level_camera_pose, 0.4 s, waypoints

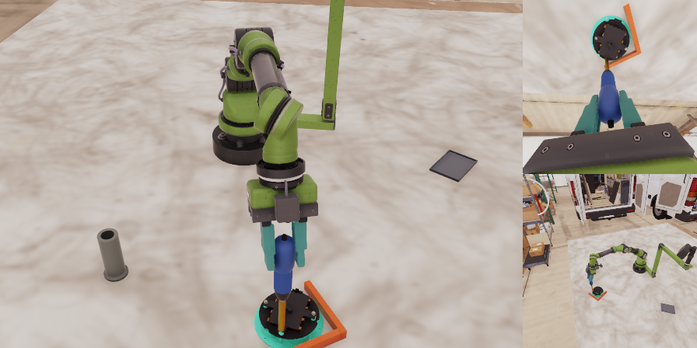R 33 574 575, 5 96 -29, 99 0 17, 35. Camera 787, 0 59 81, 100 0 0
R508644394505596471599500517035

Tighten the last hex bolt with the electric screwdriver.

R509644394504596471599501517000
